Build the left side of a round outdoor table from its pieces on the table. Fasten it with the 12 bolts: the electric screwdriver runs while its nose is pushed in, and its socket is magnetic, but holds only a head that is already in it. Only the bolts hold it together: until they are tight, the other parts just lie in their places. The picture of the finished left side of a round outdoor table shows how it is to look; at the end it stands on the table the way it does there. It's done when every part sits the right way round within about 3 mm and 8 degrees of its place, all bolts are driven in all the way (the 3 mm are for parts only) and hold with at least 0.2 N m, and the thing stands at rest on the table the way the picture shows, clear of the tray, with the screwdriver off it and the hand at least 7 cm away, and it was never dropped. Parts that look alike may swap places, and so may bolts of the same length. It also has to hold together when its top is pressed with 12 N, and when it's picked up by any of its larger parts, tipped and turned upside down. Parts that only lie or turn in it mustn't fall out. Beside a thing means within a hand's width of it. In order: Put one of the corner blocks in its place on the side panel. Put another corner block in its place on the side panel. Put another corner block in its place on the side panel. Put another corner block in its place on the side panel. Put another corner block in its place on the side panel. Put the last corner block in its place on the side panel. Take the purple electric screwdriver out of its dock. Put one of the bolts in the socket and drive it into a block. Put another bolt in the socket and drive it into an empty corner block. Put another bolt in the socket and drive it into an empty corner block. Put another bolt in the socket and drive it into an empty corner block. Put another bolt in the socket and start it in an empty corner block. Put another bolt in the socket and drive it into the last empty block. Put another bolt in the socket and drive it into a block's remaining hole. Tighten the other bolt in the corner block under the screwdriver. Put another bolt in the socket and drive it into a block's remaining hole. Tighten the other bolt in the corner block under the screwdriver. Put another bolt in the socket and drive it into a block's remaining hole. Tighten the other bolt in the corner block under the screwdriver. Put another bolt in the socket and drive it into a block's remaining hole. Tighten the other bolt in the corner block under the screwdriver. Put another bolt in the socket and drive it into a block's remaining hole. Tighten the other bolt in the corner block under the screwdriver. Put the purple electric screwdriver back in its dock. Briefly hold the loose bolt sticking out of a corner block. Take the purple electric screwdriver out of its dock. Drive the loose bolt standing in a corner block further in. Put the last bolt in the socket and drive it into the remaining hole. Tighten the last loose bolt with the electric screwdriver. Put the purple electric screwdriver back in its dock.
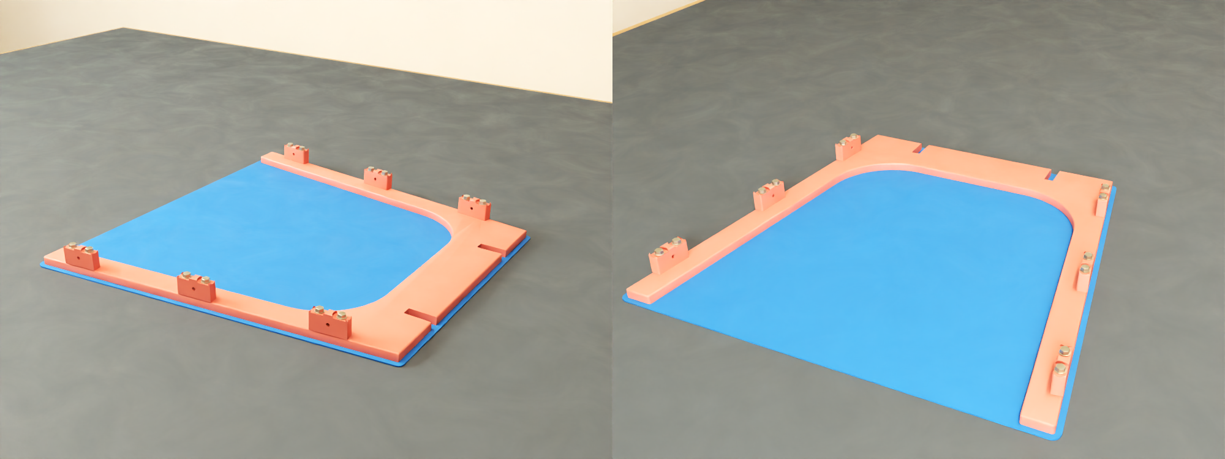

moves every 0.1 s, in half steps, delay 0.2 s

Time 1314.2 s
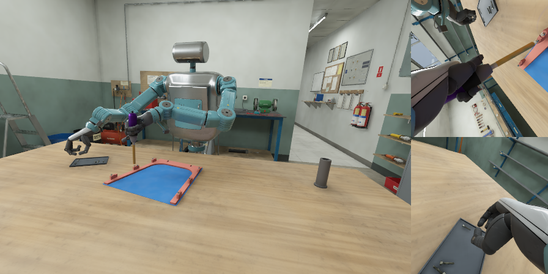C513 R353580454509596473406499466000t518537607i519557608m506543574e377538549 L426545423493536407600496491000t566404579i521470575m505473562e524532473

L498506501
L498504501
hold
L502502499
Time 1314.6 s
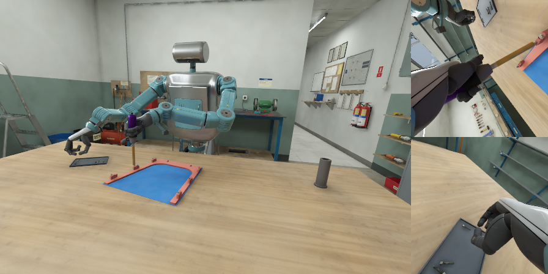C513 R353580454509596473406499466000t518537607i519557608m506543574e377538549 L425546423493536407600496491000t566404579i521470575m505473562e523532473

L502504499
L502506499
L500498500
hold
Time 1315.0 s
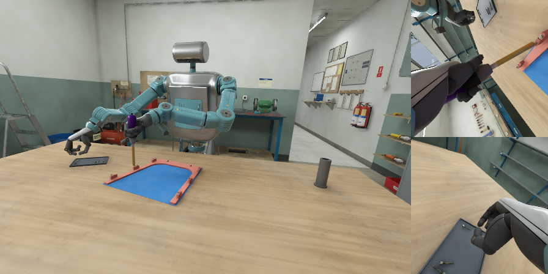C513 R353580454509596473406499466000t518537607i519557608m506543574e377538549 L425546423493536407600496491000t566404579i521470575m505473562e523532473

hold
hold
hold
hold
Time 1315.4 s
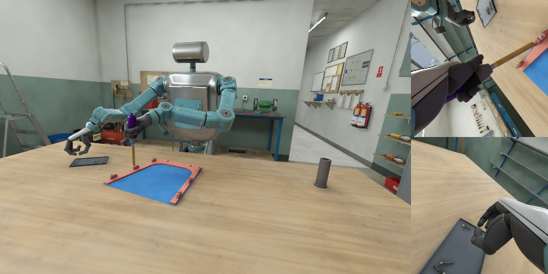C513 R353580454509596473406499466000t518537607i519557608m506543574e377538549 L425546423493536407600496491000t566404579i521470575m505473562e523532473

hold
hold
L501504502
L502508499
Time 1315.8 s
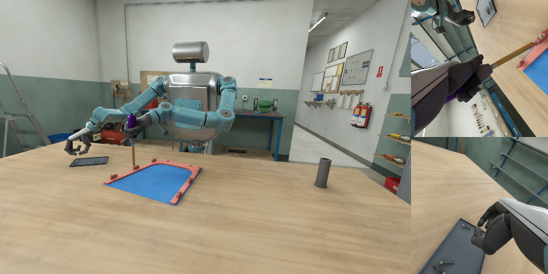C513 R353580454509596473406499466000t518537607i519557608m506543574e377538549 L425546423493536407600496491000t566404579i521470575m505473562e523532473

L502512499
L502514499
L502512499
hold
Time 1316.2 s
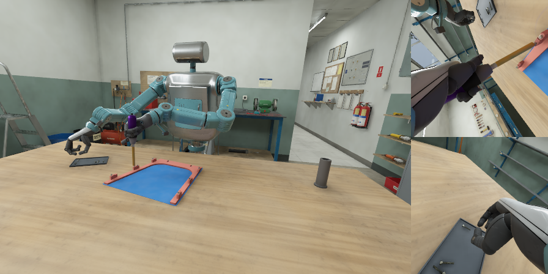C513 R353580454509596473406499466000t518537607i519557608m506543574e377538549 L425547423493536407600496491000t565404579i521470575m505473562e523533473

L501510497
L499512498
hold
hold
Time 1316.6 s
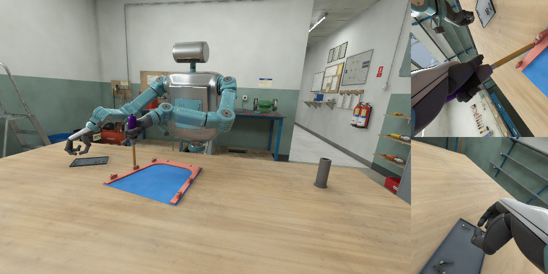C513 R354580454509596473406499466000t518537607i519557608m506543574e377538549 L425548423493536407600496491000t566404579i521470574m505473562e523533473

L500510500
L500512500
hold
hold
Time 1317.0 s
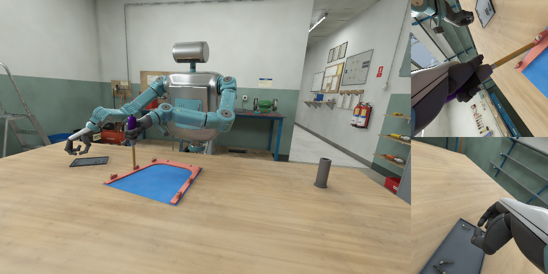C513 R354580454509596473406499466000t518537607i519557608m506543574e377538549 L425548423493536407600496491000t566404579i521470574m505473562e523533474

L502512499
hold
hold
L500512500
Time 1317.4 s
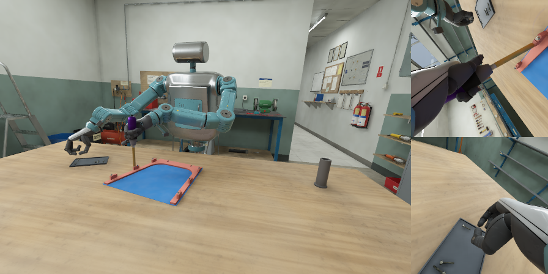C513 R354580454509596473406499466000t518537607i519557608m506543574e377538549 L425548423493536407600496491000t566404579i521470574m505473562e523533474

hold
hold
L500512500
hold
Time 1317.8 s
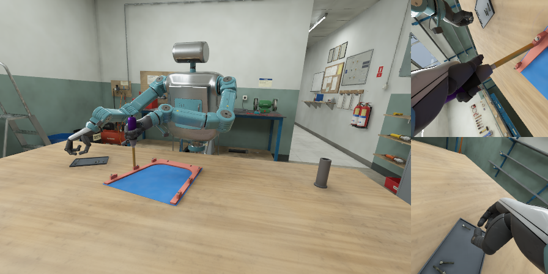C513 R354580454509596473406499466000t518537607i519557608m506543574e377538549 L425548423493536407600496491000t566404579i521470574m505473562e523533474

hold
hold
L502512499
hold
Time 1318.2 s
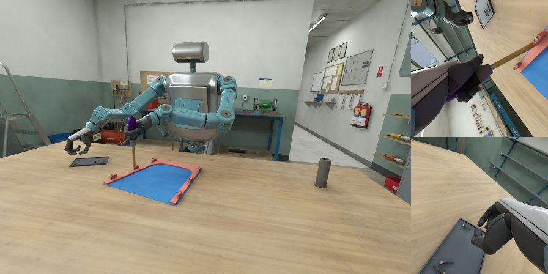C513 R354580454509596473406499466000t518537607i519557608m506543574e377538549 L425549423493536407600496491000t566404579i521470574m505473562e523533474

hold
L500512500
hold
hold
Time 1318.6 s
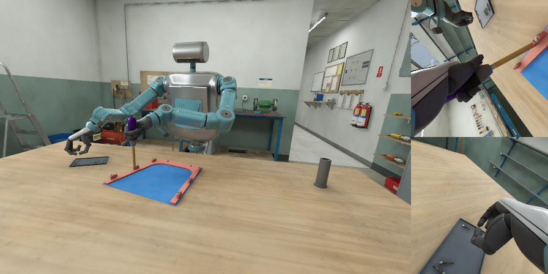C513 R354580454509596473406499466000t518537607i519557608m506543574e377538549 L425549423493537407600496491000t566404579i521470574m505473562e523533474

L502512499
hold
L502512499
hold
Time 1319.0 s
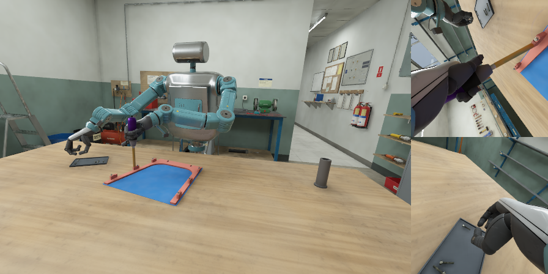C513 R354580454509596473406499466000t518537607i519557608m506543574e377538549 L425549423493537407600496491000t565403578i521471574m505473561e523533474

hold
hold
Le484568557
L502512499497500499500
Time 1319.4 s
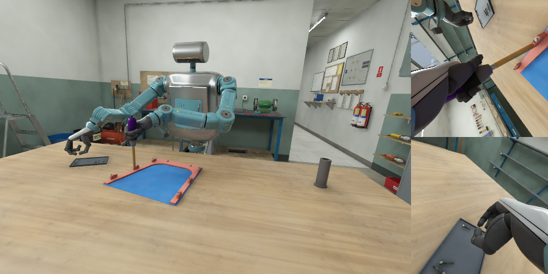C513 R354580454509596473406499466000t518537607i519557608m506543574e377538549 L425549423493537407600496491000t565404579i521471574m505473562e523533474

hold
L502508499
L503506501
L503504501
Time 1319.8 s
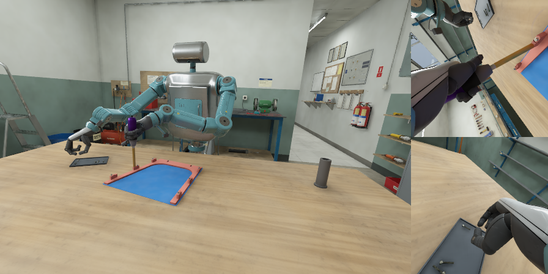C513 R354580454509596473406499466000t518537607i519557608m506543574e377538549 L425549423493536407600496491000t565404578i521471574m505473562e521541481

L502504499
L493502505494500492500
L482502513489500481500
L471504517484500474500
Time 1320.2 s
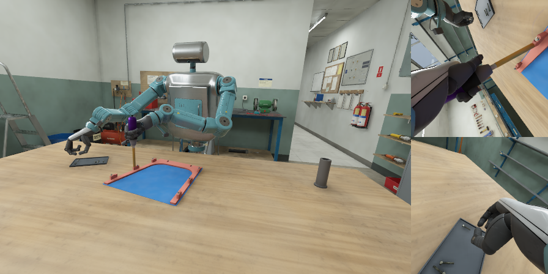C513 R354580454509596473406499466000t518537607i519557608m506543574e377538549 L425548423493536407600496491000t565404579i521470575m505473562e520541480

L465506520483500471500
L463508521482500469500
L465510520484500470500
L479506512489500481500
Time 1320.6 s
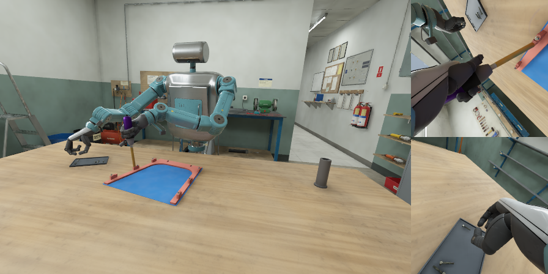C513 R354580454509596473406499466000t518537607i519557608m506543574e377538549 L419547427499526403597477492000t565404579i521470575m505473562e511538481

L495502502
L507492495502500504500
L513484490505500511500
L512478488506500513500
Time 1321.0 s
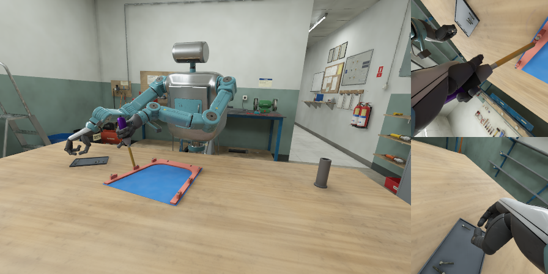C513 R353580454509596473406499466000t518537607i519557608m506543574e377538549 L415547429501520402594466494000t566404579i521470575m505473562e507536481

L508478488507500510500
L503486492505500507500
L501494497
hold
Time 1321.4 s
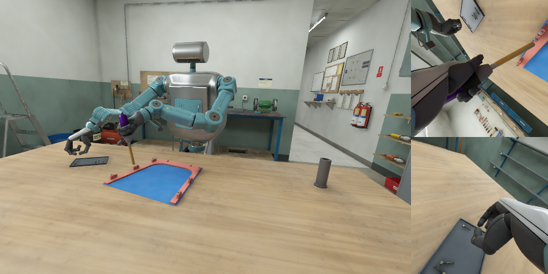C513 R354580454509596473406499466000t518537607i519557608m506543574e377538549 L417544426500524403596473493000t566404579i521470575m505473562e510536480

hold
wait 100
R501502497
R503506492
R503512483
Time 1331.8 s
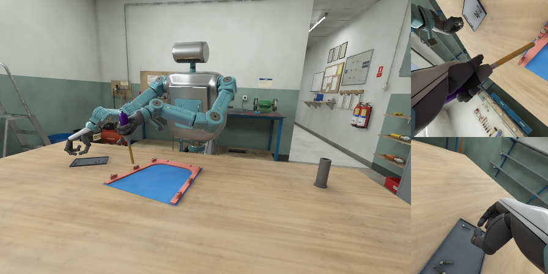C513 R354580454509596473406499466000t518537607i519557608m506543574e377538549 L418544426500525403596474493000t566404579i521470575m505473562e510536480

R502518475
R502522475498502501500
R503522481
R502518490
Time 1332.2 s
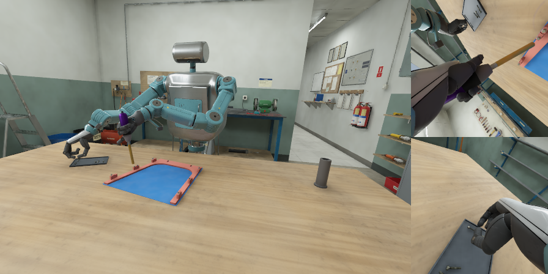C513 R354583449509596472406499466000t518537607i519557608m506543574e381537544 L418544426500525403596474493000t566404579i521470575m505473562e510536480

R501512497
R502506499
R500504500
hold
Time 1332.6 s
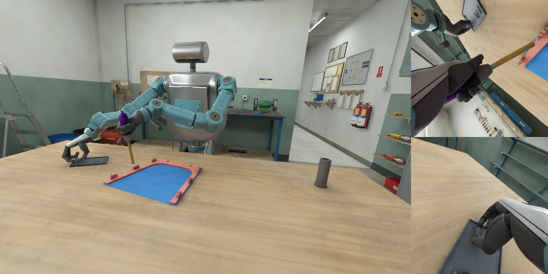C513 R354586448509596472406499467000t518537607i519557608m506543574e382537543 L418544426500525403596474493000t566404579i521470575m505473562e510536480

hold
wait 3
R500504500
R500506500
R500508500
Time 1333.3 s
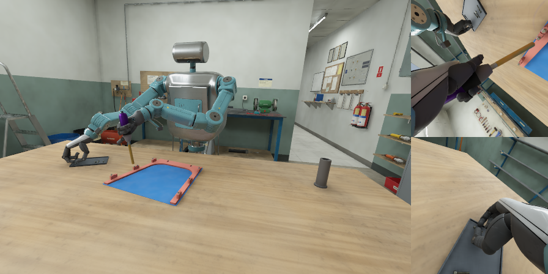C513 R354587448509596472406499467000t518537607i519557608m506543574e382537543 L418544426500525403596474493000t566404579i521470575m505473562e510536480

R500508500
R501508502
R500500500
hold
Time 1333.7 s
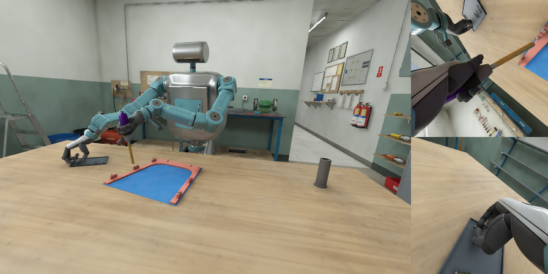C513 R354588447508596472406498467000t518537607i519557607m506543574e383538543 L418544426500525403596474493000t566404579i521470575m505473562e510536480

R500500500
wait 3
Ri499501501
hold
Rt500505500i500495501
R501502502i501495500
Ri501495500
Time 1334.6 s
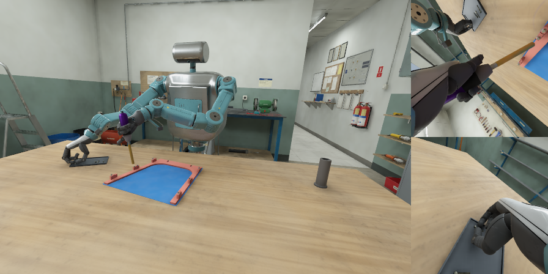C513 R354587447509596472406499467000t518538607i518557608m506543574e383537543 L418544426500525403596474493000t566404579i521470575m505473562e510536480

Rt500499499i500499499
R500504500t500502498i500497498m500500499
Rt501505497i501495497m500500497
Ri501495497
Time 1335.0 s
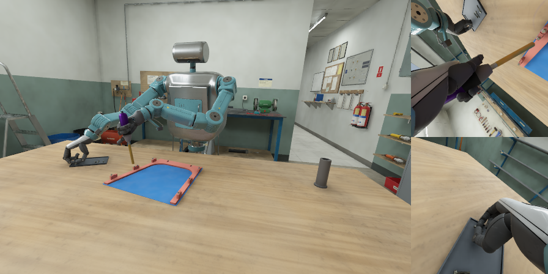C513 R354588448508596472406499467000t518540606i519553608m506543574e383538543 L418544426500525403596474493000t566404579i521470575m505473562e510536480

Rt501506497i501494497m500500497
Rm500500497
Rm500500497
Rm500500497
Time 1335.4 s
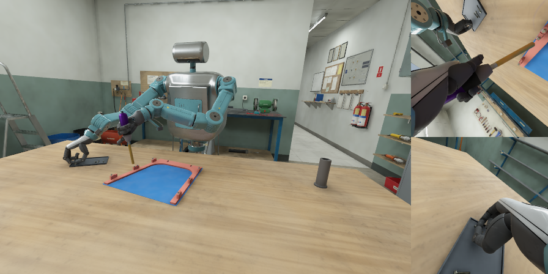C513 R354588448508596472406498467000t518540606i519553608m506544570e383538543 L418544426500525403596474493000t566404579i521470575m505473562e510536480

Rm500500497
Rm500500497
Rm500500497e524516496
Rm500500497
Rm500501498
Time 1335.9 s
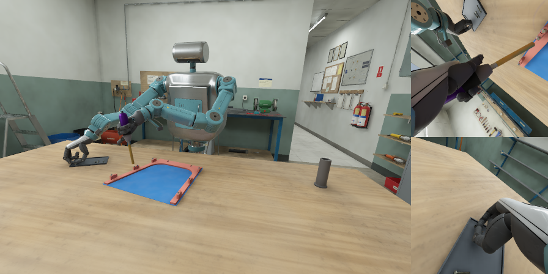C513 R354588448508596472406498467000t518540606i519552608m507544566e385539542 L418544426500525403596474493000t566404579i521470575m505473562e510536480

R500500500
R505496502m500501499
R511492504
R516492506
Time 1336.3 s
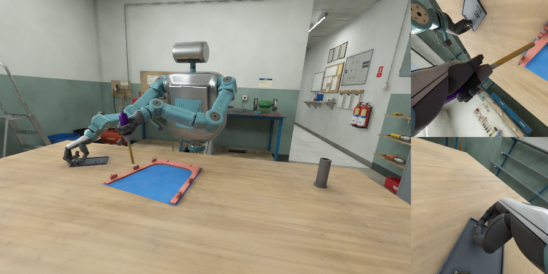C513 R354588448509596472406499467000t518540606i519552608m507545563e386540543 L418544426500525403596474493000t566404579i521470575m505473562e510536480

R518496507
R516502506503500501500
R510504502
R504502498500500500500
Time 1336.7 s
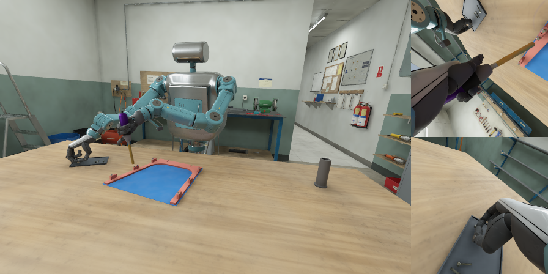C513 R358587449508596472406499467000t518540606i519552608m507545563e386542544 L418544426500525403596474493000t566404579i521470575m505473562e510536480

hold
R500500500
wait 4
R501502502
R501506502
R499506503
